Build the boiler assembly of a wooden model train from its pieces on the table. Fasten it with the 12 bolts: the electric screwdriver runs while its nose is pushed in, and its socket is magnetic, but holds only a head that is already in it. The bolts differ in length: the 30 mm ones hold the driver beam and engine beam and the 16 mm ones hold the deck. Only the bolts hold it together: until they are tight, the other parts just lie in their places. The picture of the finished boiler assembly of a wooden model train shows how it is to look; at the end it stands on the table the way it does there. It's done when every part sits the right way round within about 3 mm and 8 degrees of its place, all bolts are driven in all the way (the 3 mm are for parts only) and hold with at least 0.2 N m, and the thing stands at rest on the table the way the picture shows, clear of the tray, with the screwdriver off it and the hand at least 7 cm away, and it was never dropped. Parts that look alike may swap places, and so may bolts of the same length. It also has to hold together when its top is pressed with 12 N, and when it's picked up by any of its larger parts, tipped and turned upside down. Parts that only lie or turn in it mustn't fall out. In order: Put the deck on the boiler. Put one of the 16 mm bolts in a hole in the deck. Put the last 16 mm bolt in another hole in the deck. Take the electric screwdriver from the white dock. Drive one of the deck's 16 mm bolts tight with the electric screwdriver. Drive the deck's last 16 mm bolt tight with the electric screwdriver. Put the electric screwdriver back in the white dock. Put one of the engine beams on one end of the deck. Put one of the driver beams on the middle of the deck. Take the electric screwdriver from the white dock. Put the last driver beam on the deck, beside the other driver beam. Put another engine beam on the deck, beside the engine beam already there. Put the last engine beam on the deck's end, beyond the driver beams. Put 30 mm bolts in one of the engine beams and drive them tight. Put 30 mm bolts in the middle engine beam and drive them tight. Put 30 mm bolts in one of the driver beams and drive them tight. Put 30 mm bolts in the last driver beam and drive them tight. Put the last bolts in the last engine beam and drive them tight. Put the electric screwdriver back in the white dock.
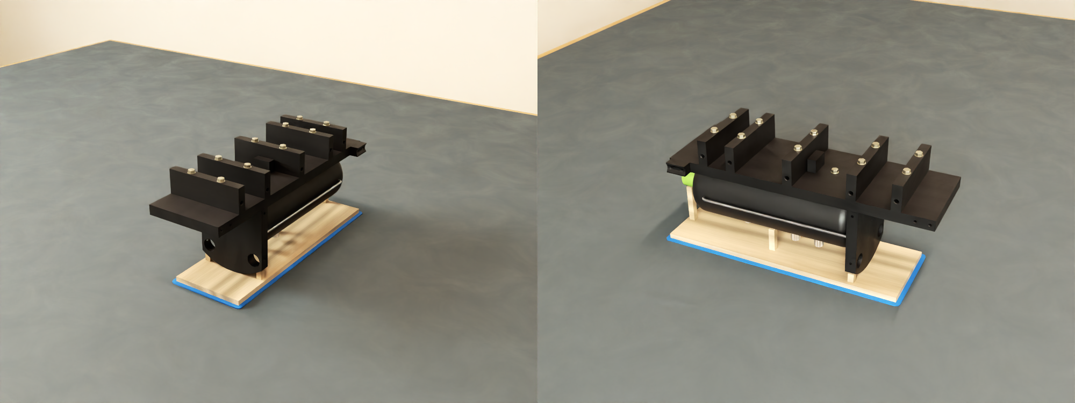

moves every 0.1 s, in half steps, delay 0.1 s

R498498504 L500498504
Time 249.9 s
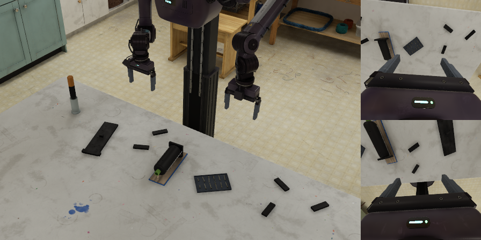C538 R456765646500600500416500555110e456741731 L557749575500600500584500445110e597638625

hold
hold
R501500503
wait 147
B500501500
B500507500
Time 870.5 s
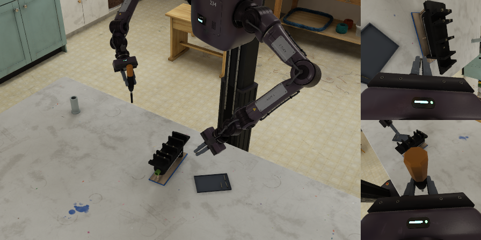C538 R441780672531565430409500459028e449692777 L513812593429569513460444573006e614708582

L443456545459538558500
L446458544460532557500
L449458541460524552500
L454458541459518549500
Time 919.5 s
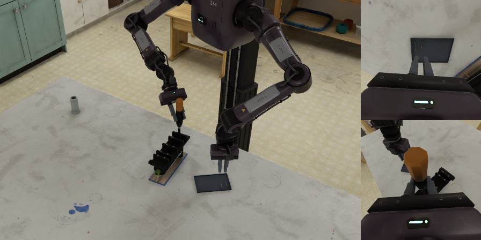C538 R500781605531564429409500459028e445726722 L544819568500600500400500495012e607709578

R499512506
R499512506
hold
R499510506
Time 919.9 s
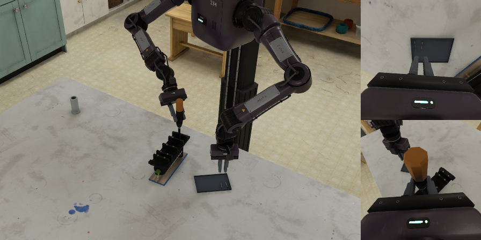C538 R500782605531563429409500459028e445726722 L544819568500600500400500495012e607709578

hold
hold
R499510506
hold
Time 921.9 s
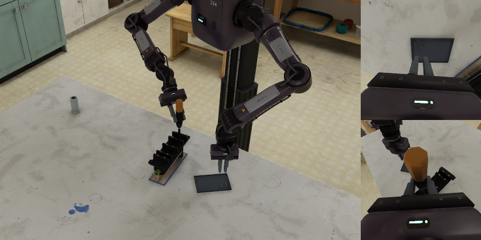C538 R499782605531563429409500459028e445726722 L544819568500600500400500495012e607709578

R499512506
hold
hold
hold
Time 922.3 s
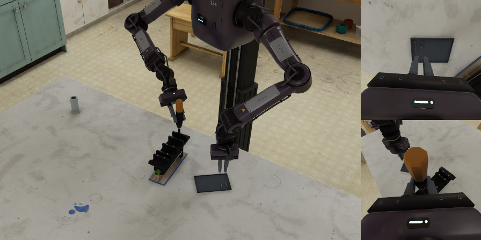C538 R499783605531563429409500459028e445726722 L544819568500600500400500495012e607709578

hold
hold
hold
hold
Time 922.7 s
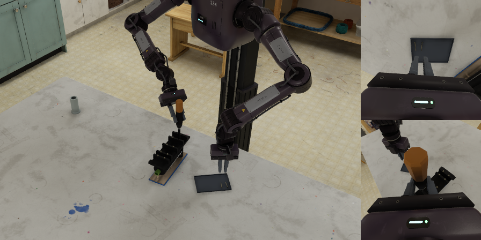C538 R499783605531563429409500459028e445726722 L544819568500600500400500495012e607709578

hold
R499512506
hold
hold
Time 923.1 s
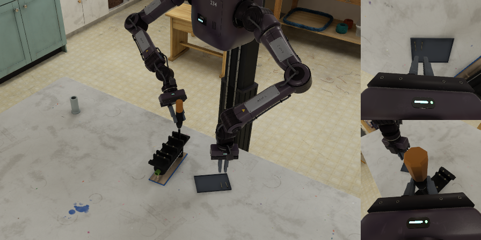C538 R499783605531563429409500459028e445726722 L544819568500600500400500495012e607709578

hold
hold
hold
hold
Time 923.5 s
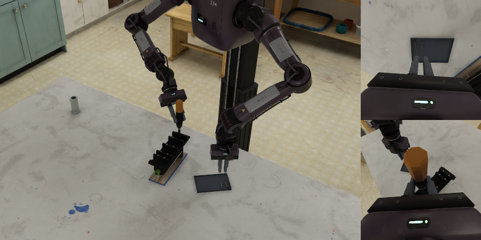C538 R499783605531563429409500459028e445726722 L544819568500600500400500495012e607709578

R499512506
hold
hold
hold
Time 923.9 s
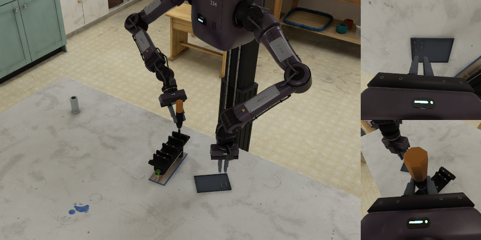C538 R499783605531563429409500459028e445726722 L544819568500600500400500495012e607709578

hold
hold
hold
hold
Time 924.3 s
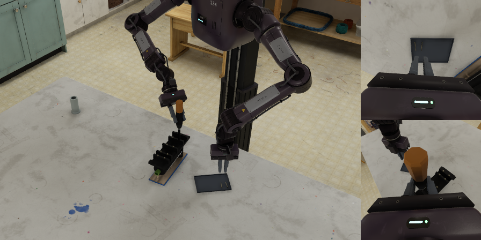C538 R500783605531563429409500459028e445726722 L544819568500600500400500495012e607709578

hold
hold
hold
hold
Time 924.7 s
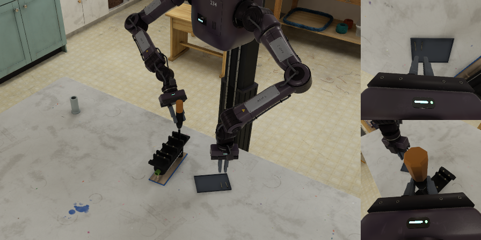C538 R499783605531563429409500459028e445726722 L544819568500600500400500495012e607709578

hold
hold
hold
hold
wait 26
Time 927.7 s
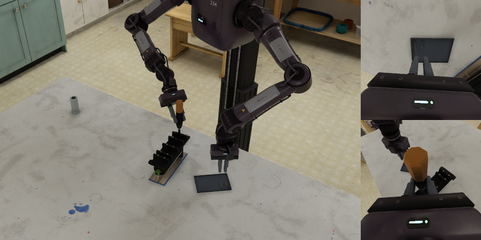C538 R499783605531563429409500459028e445726722 L544819568500600500400500495012e607709578

hold
hold
hold
hold
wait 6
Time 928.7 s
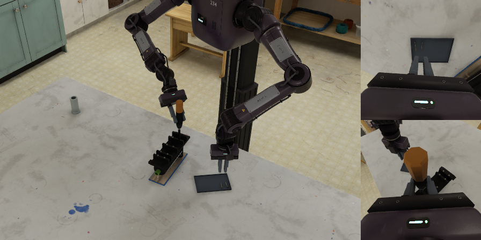C538 R499783605531563429409500459028e445726722 L544819568500600500400500495012e607709578

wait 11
R499508506 L499504502
R500500504 L499516502
R501490503 L500528504
R501480503 L500538504
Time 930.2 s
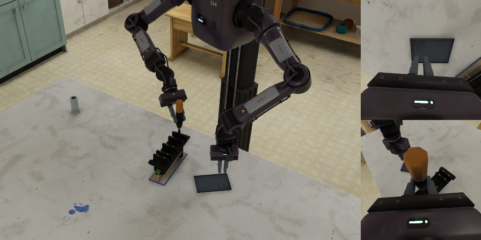C538 R500782605531564430409500459028e445726722 L544822568500600500400500495012e606711578

R493470510 L499540502
R476472531 L501530503
R457486553500500500500e480472550 L500516504
R442496568 L498506504
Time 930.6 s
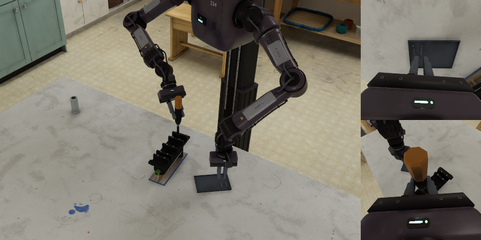C538 R496778609531565430409500460028e442722728 L544830568500600500400500495012e603715579

R436500577
R435504578
R434502576
R433502578
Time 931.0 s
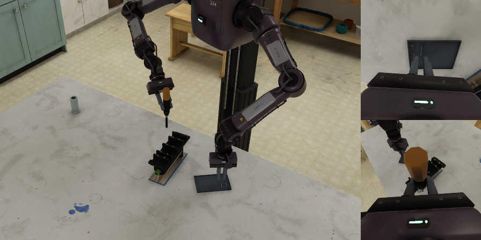C538 R482779625531565430408500460028e441714747 L544831568500600500400500495012e603715580

R433502578e502452569
R433502578 L501498503
R433500578
R434502580
